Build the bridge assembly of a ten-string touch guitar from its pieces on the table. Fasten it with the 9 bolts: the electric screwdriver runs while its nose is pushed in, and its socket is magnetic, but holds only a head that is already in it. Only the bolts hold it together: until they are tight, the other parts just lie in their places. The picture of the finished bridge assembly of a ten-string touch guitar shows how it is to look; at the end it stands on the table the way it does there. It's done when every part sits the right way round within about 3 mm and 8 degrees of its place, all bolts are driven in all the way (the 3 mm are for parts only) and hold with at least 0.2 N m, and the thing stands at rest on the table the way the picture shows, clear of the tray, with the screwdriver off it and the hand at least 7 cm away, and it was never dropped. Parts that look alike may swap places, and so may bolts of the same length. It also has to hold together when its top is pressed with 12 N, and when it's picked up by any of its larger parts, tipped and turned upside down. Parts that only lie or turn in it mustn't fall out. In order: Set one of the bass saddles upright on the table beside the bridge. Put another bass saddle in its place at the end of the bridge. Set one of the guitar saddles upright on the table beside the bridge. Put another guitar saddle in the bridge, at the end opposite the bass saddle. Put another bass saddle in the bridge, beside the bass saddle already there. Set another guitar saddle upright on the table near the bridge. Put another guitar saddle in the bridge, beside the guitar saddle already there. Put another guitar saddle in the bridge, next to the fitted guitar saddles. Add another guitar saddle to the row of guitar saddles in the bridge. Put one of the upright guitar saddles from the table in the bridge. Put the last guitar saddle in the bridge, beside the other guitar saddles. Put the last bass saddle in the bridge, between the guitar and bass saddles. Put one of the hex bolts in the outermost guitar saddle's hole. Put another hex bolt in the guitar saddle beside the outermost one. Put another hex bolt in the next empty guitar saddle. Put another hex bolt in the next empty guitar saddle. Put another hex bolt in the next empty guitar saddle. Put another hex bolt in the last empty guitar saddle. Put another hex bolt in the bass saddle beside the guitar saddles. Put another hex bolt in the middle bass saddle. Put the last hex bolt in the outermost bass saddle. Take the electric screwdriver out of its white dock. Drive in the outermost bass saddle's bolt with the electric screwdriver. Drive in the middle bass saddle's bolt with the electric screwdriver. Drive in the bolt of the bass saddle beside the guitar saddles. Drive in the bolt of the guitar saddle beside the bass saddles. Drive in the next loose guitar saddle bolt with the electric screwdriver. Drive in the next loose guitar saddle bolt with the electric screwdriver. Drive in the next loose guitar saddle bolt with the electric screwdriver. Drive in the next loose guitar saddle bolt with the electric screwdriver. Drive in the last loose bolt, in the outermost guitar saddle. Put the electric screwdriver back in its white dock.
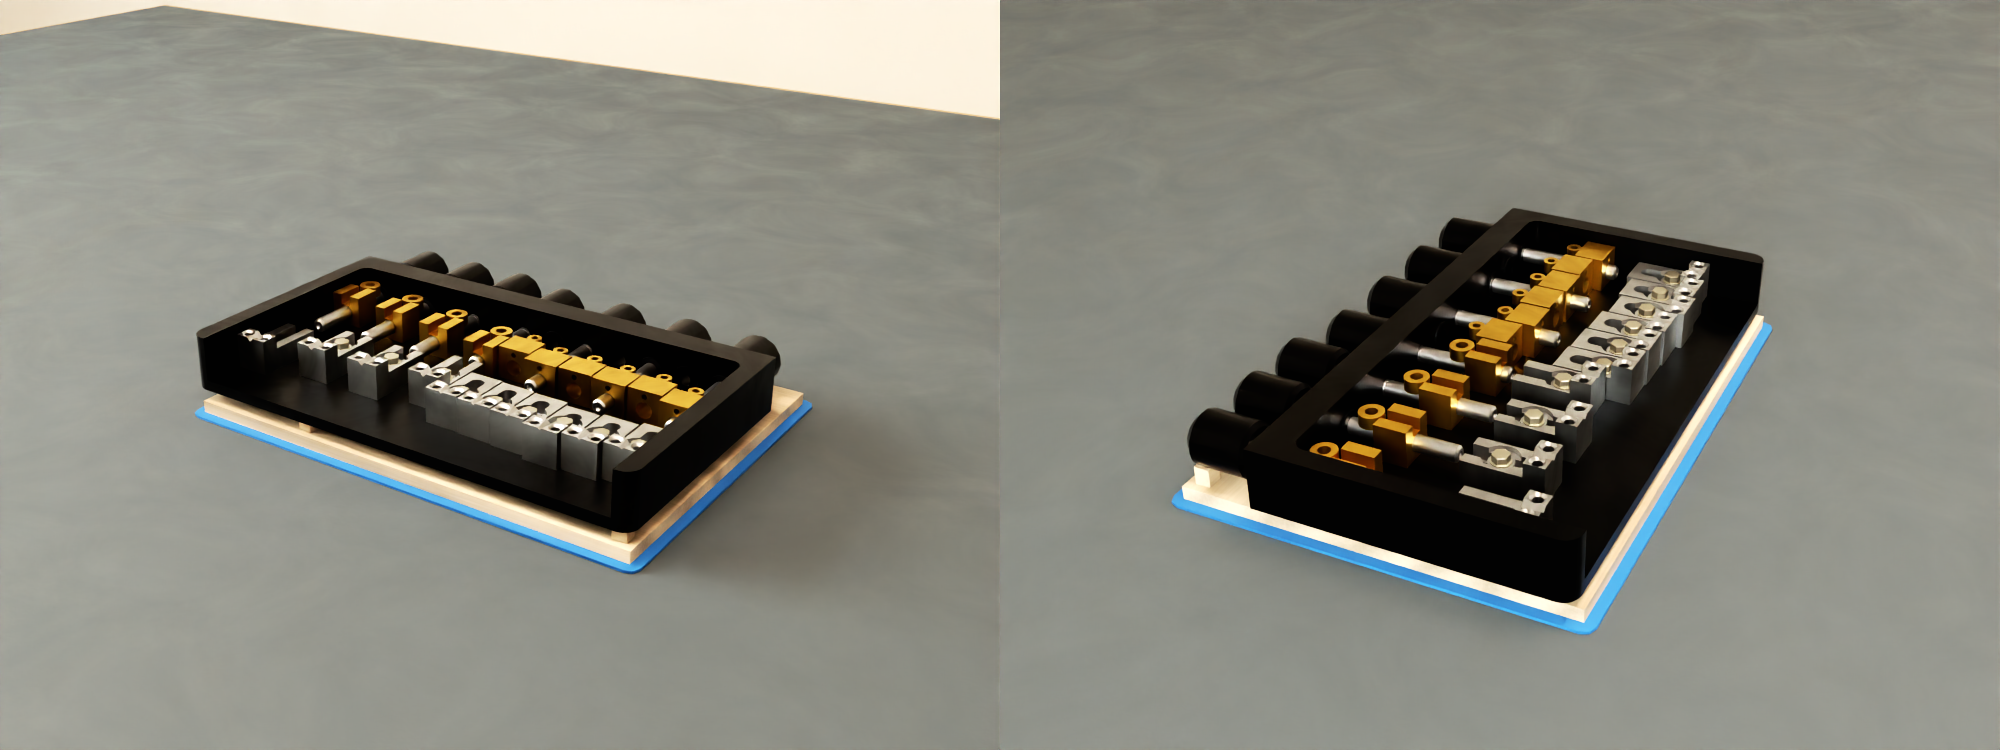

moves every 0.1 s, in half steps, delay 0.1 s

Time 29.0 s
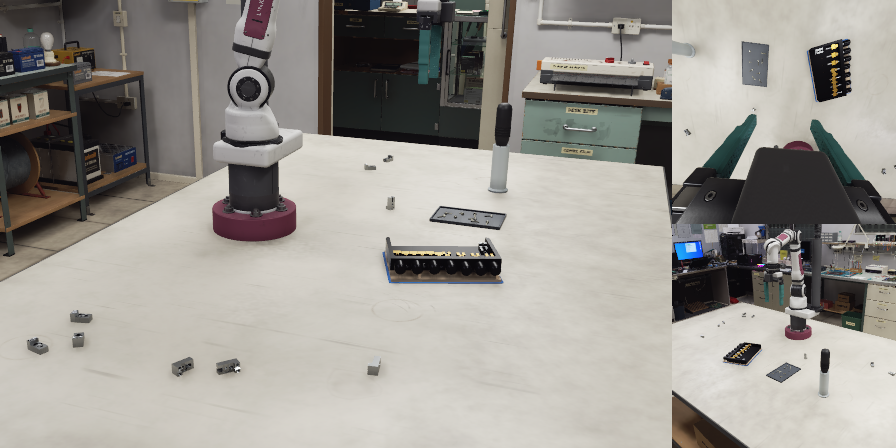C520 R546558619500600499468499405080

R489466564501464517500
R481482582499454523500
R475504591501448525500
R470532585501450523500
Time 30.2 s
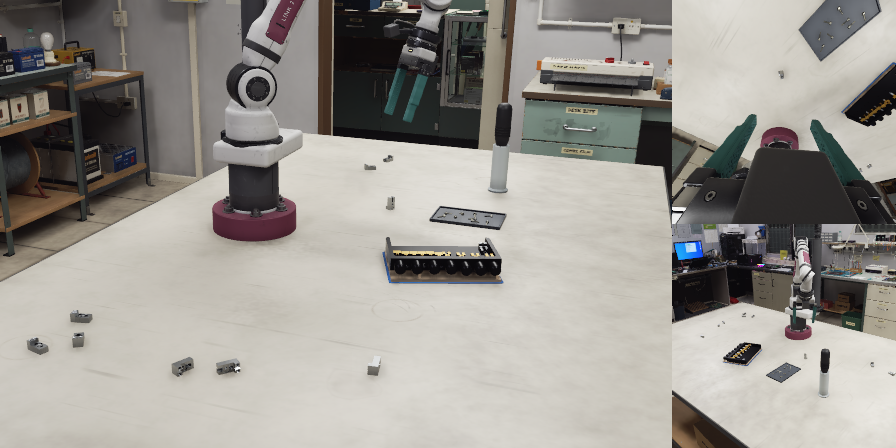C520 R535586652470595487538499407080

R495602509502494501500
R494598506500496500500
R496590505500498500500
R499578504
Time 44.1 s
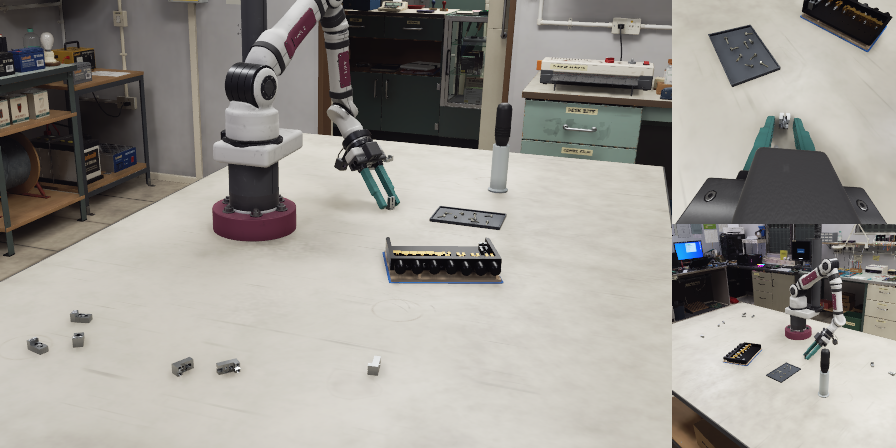C520 R533633654543571443420500440027

hold
R500502500
R500506500
R500510500
R500500500
hold
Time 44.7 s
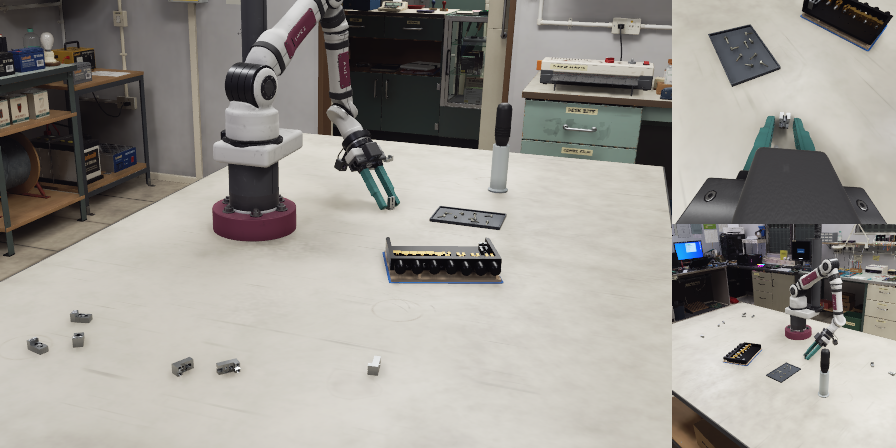C520 R533633654543570443420500440027

hold
hold
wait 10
R500500500500502500500
R499498502
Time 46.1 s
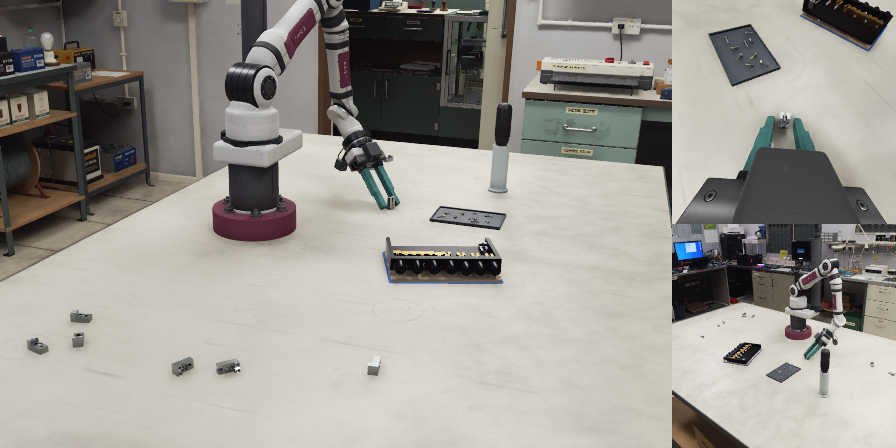C520 R533633654543571443420500440027

R499498502500502500500
hold
hold
hold
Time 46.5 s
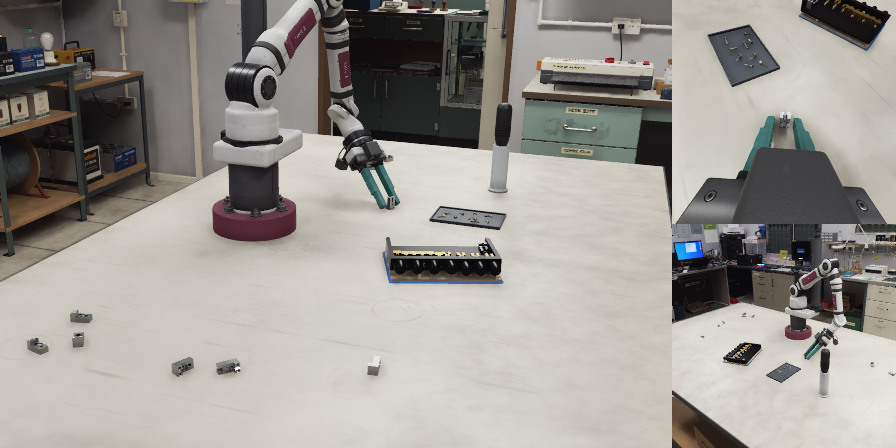C520 R533633654542571443419500441027

hold
R498500499500500500473
hold
R500500500
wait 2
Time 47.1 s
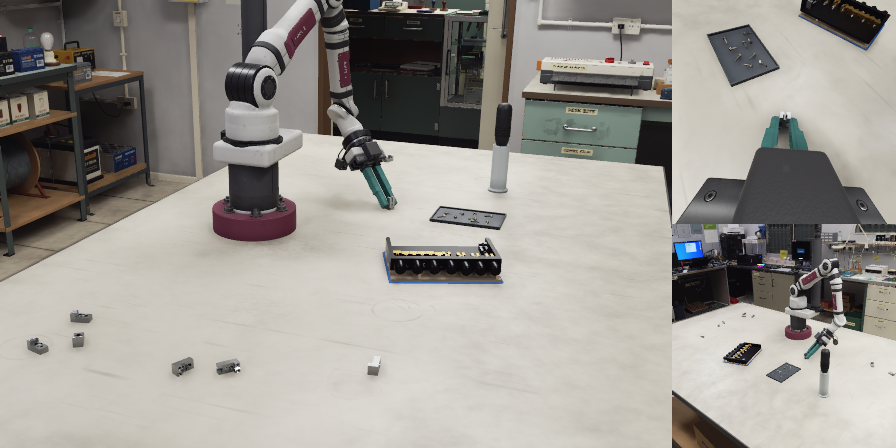C520 R533633654542571443419500441014

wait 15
R501490498502500501500
R502472492505502504500
R510462482517508512500
R517464465533516521500
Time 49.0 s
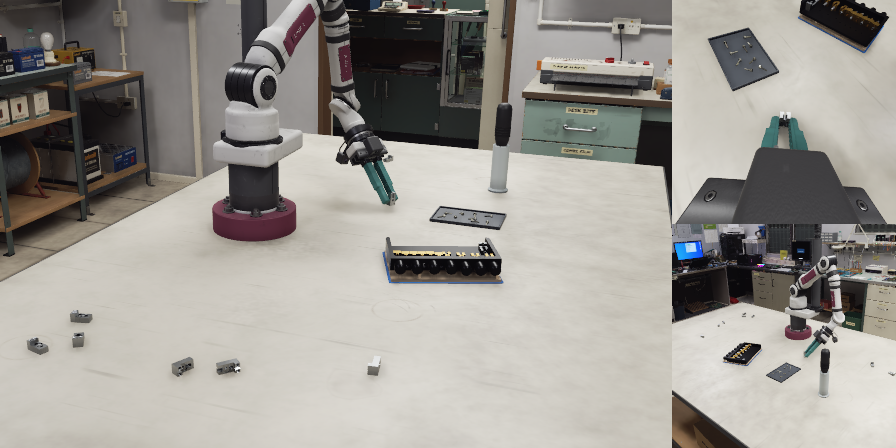C520 R534629653540574445419500442014

R519472451546522527500
R519482445552524528500
R517488451549522523500
R512492460541518517500
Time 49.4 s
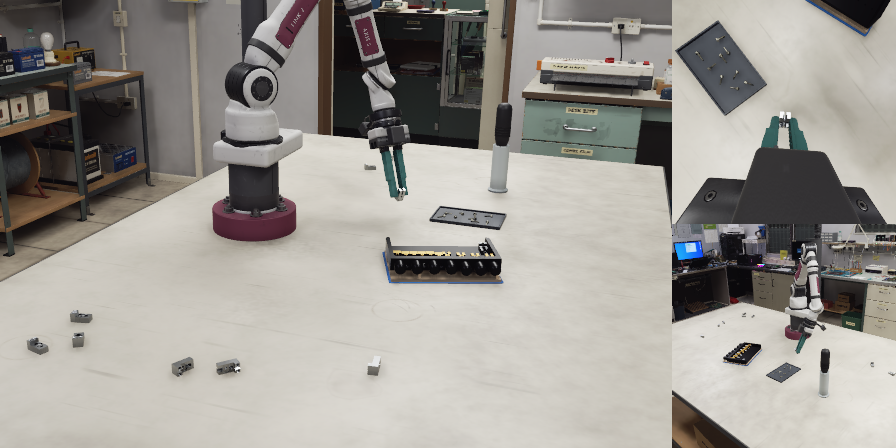C520 R538624642516594471410502455014

R509496465534516512500
R505500468530514511500
R505502470530512511500
R504502472530512511500
